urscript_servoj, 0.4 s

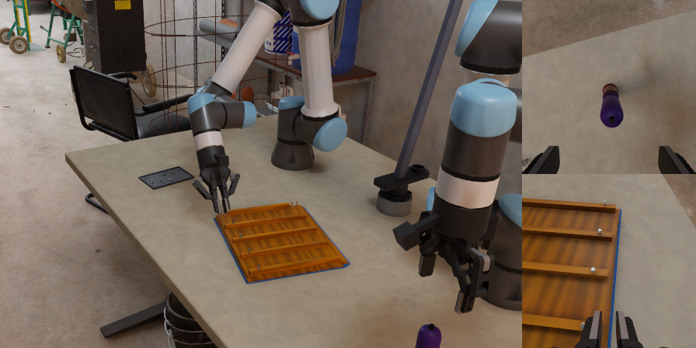R joints 0 12 132 151 54 101, 503 -142 843, 10 59 -80, 99 -16 0, 13. L joints -34 0 97 98 90 -49, 543 581 1056, 1 0 -100, -26 -97 0, 85. Camera 1157 988 1547, -51 -75 -43, -83 55 4
servoj([0.0027, 0.2106, 2.3007, 2.6399, 0.9409, 1.7712]) # right
rq_move(215) # right
servoj([-0.5888, 0.0023, 1.7011, 1.7061, 1.5701, -0.8497]) # left
rq_move(0) # left

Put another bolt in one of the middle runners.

servoj([-0.1342, 0.1227, 2.2685, 2.3676, 1.0931, 1.5076]) # right
servoj([-0.5874, 0.0048, 1.6974, 1.7011, 1.5729, -0.8482]) # left
